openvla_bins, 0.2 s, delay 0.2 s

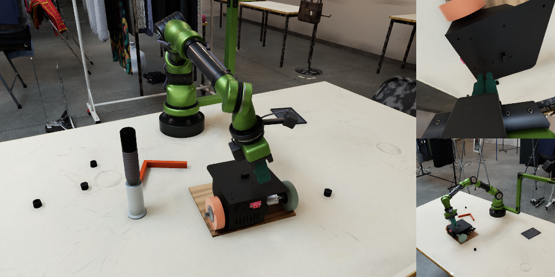R 124 83 732, 32 73 60, -22 -55 80, 6. Camera 557, 2 -87 -49

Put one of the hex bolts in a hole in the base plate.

124 131 125 127 129 126 1
